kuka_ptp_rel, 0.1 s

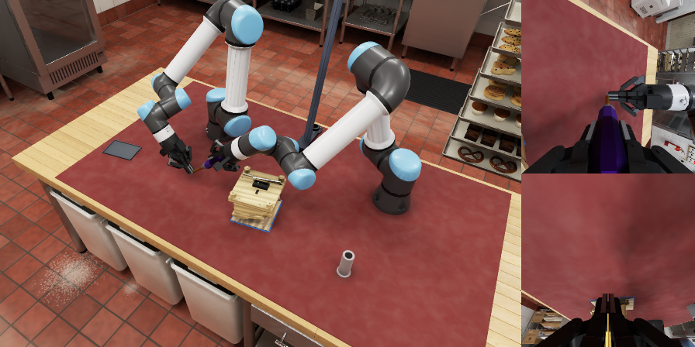R joints -29 -7 138 112 59 55, 419 -320 98, -1 60 -80, -100 0 1, 1. L joints 36 20 108 159 54 46, 419 -176 209, 0 -72 -69, 0 -69 72, 30. Camera 1221 484 1143, -62 -36 -70, -52 86 2

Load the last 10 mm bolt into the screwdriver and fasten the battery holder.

R: PTP_REL {A1 0.01, A2 0.10, A3 -0.15, A4 -0.05, A5 0.00, A6 0.01}
R: GRIP(0.0)
L: GRIP(20.3)
